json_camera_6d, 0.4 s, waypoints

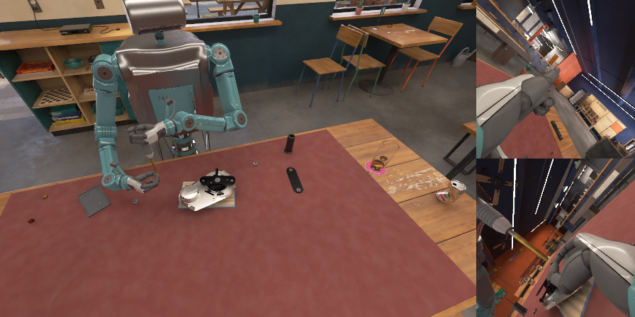R -323 70 921, 87 -43 22, 46 60 -66, 0, tips 18 41 105, 19 54 107, 7 45 63. L -391 -84 760, -99 2 -12, -10 -68 73, 0, tips 65 -95 79, 22 -38 72, 5 -36 70. Base. Camera 850, 1 -70 -71
{"right": {"position": [-0.323, 0.070, 0.921], "rotation": [-0.153, -0.677, -0.720, 0.460, 0.596, -0.658], "gripper": 0.000, "thumb": [0.018, 0.041, 0.105], "index": [0.019, 0.054, 0.107], "middle": [0.007, 0.045, 0.063]}, "left": {"position": [-0.391, -0.084, 0.760], "rotation": [0.070, -0.732, -0.678, -0.097, -0.682, 0.725], "gripper": 0.000, "thumb": [0.065, -0.095, 0.079], "index": [0.022, -0.038, 0.072], "middle": [0.005, -0.036, 0.070]}, "base": [0.000, 0.000, 0.000]}

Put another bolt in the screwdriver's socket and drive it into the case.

{"right": {"position": [-0.323, 0.067, 0.917], "rotation": [-0.153, -0.677, -0.720, 0.460, 0.596, -0.658], "gripper": 0.000, "thumb": [0.018, 0.045, 0.104], "index": [0.020, 0.050, 0.104], "middle": [0.007, 0.044, 0.064]}, "left": {"position": [-0.391, -0.084, 0.760], "rotation": [0.065, -0.732, -0.678, -0.097, -0.681, 0.726], "gripper": 0.000, "thumb": [0.064, -0.096, 0.079], "index": [0.022, -0.040, 0.067], "middle": [0.005, -0.039, 0.064]}, "base": [0.000, 0.000, 0.000]}
